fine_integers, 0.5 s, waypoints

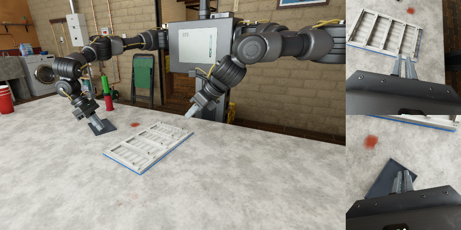R 614 -225 28, -21 45 -87, 91 43 0, 6. L 489 159 123, 0 -62 -78, -100 0 0, 11. Base. Camera 1031 457 388, -75 -52 -40, -56 83 -3
61366,-22483,2752,-14346,-22567,-3797,607,48930,15920,12304,18292,-18367,6438,1113,0,0,0

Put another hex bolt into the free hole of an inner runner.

61169,-22006,1665,-14339,-22573,-3794,804,48969,15959,12274,18290,-18358,6440,1114,-1,0,4
